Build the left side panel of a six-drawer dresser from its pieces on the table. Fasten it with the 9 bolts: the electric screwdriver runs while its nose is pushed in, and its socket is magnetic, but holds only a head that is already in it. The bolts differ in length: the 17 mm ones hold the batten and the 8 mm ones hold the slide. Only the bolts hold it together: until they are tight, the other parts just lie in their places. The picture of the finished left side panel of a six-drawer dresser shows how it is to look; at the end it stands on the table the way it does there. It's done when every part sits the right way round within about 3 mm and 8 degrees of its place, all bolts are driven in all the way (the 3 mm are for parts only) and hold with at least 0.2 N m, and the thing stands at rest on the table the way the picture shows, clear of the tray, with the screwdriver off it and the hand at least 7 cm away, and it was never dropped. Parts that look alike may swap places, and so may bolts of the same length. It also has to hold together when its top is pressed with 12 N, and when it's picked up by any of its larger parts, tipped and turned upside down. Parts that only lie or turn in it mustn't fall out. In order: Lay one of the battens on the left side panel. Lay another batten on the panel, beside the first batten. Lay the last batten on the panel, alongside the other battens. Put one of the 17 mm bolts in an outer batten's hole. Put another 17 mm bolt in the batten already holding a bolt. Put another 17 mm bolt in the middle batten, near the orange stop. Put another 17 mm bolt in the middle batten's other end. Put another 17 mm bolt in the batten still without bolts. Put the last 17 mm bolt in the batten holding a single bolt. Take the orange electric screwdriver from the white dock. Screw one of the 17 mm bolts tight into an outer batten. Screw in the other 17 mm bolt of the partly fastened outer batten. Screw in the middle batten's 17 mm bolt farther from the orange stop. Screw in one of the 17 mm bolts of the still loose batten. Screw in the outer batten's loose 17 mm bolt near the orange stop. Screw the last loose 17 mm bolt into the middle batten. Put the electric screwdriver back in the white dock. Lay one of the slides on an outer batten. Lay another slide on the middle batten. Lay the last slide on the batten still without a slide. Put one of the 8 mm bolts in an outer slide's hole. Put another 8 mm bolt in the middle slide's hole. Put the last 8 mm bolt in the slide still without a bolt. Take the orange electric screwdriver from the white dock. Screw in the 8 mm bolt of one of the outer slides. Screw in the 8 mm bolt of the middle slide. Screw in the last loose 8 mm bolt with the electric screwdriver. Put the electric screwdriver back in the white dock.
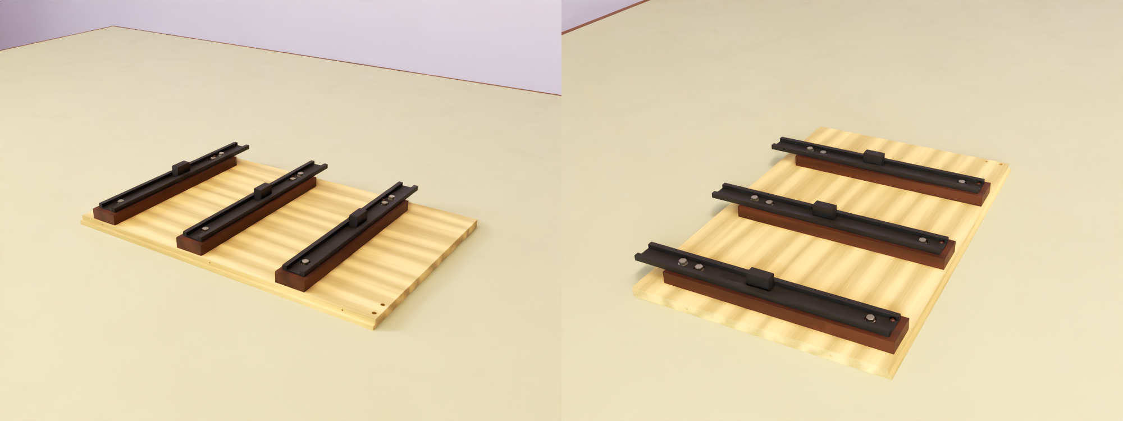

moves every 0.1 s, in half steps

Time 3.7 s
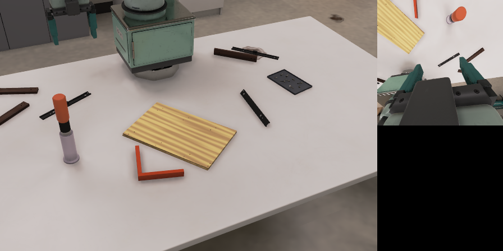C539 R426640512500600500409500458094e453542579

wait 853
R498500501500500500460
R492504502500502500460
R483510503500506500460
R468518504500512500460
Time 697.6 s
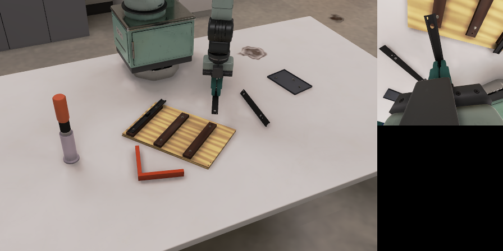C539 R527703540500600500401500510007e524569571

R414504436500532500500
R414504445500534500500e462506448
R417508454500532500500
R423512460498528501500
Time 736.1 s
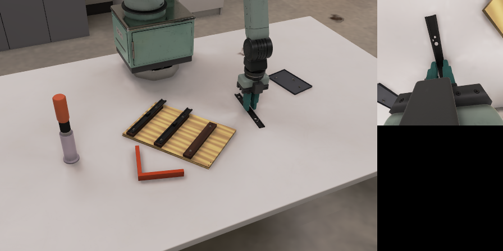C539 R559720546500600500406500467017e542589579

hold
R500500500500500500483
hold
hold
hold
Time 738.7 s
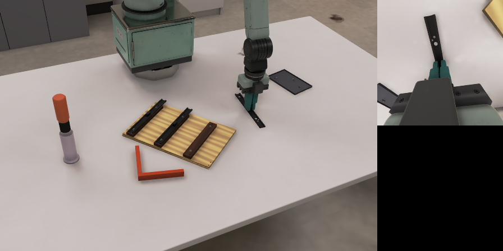C539 R560720546500600500406500467007e542588579

R497476499
R495468496500490500500
R488464491500482500500
R479464479500470500500e478470489
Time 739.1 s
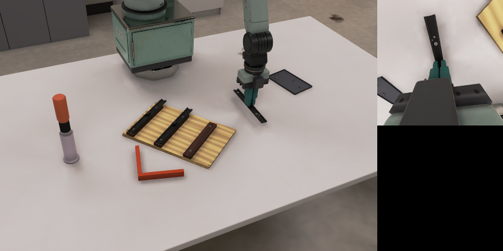C539 R558713545500600500408500460007e539583579

R473470472500460500500
R470478466500452500500
R465482462500446500500
R460486461501442502500
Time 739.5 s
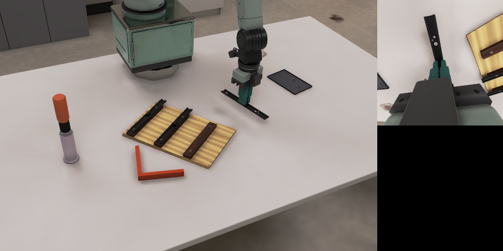C539 R552708538500600500427500431007e532578572

R460490461501442502500
R463492461500442500500
R463490459500440500500
R464490460500442500500
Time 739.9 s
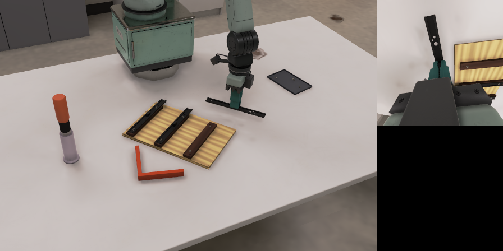C539 R544706529500600500464500407007e524576563

R462492460500442500500
R460494461500442500500
R459496459500442500500e460498465
R461496458500442500500
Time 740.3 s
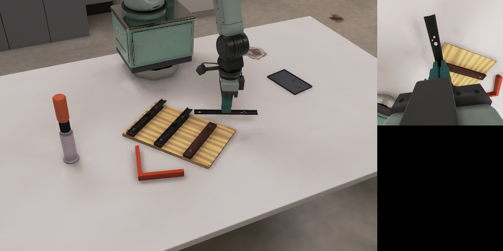C539 R535705520500600500507500400007e515575554

R462496460500442500500
R460496461500442500500
R460498461500442500500
R462500460500442500500
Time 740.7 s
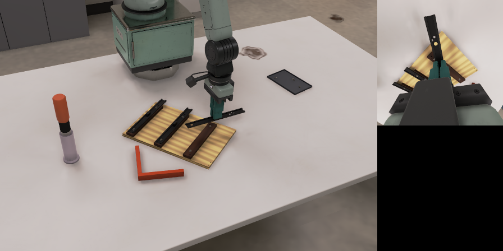C539 R527704512500600500549500413007e505575547

R462500460500440500500
R463504461500444500500
R465510467499450498500
R475512475499462498500
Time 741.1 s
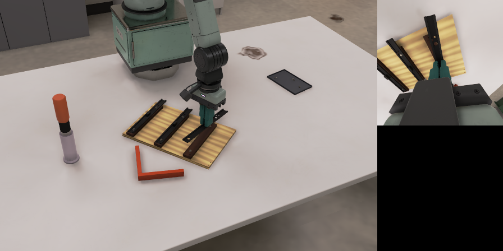C539 R519705503500600500580500440007e495578540

R480512481500472500500
R488512486500482500500
R493512492500490500500
hold
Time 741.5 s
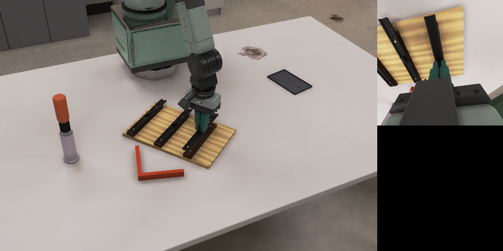C539 R516708500500600500588500453007e491581537

hold
R500500500
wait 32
R501500502
R502504503
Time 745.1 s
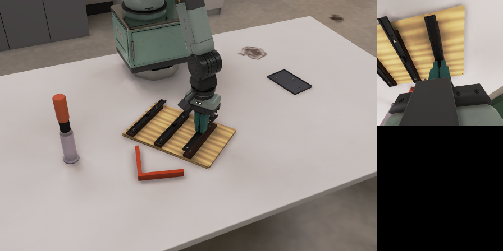C539 R516709500500600500588500453007e491581537

R504510507
R505514513
R506516515
R508518514
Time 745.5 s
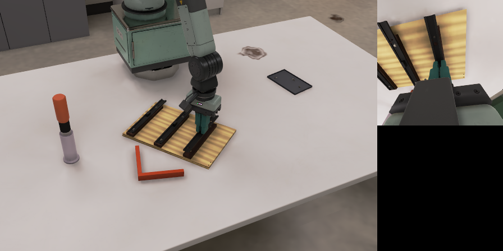C539 R517711503500600500588500453007e493582537

R507518512
R503514510
R500510504
R501508502
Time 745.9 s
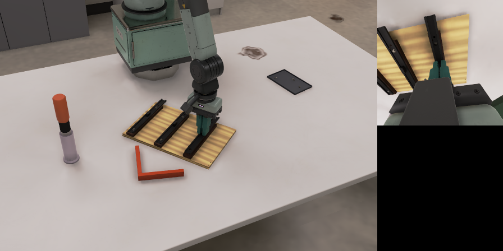C539 R518715505500600500588500453007e495584536

R500508500
R500506500
R500504500
R500504500
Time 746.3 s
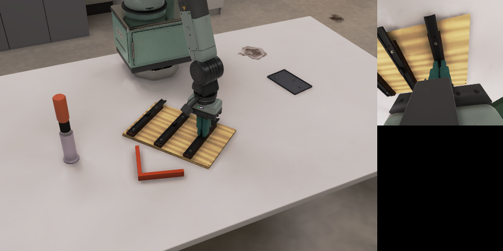C539 R518716505500600500588500453007e495585536

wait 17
R500504500500500500508
R502502499
R503500498
R504500500
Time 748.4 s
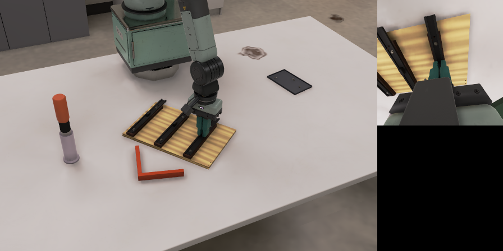C539 R518716505500600500588500452007e495585536

hold
R504502503
R502502503
R500500504
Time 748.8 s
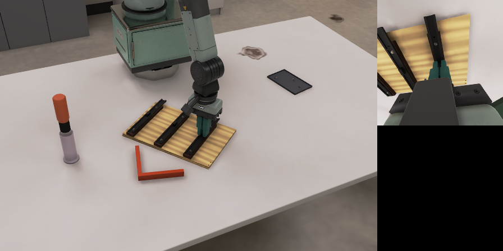C539 R518716505500600500588500452007e496585536

hold
R497502502
hold
R495502498
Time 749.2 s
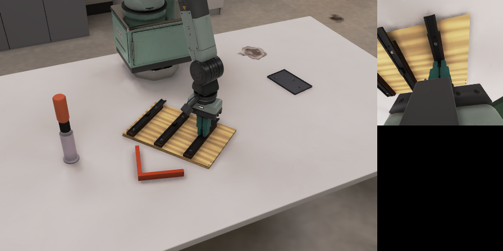C539 R518716505500600499588499453007e495585536

hold
R495502496
R497502495
R499502494
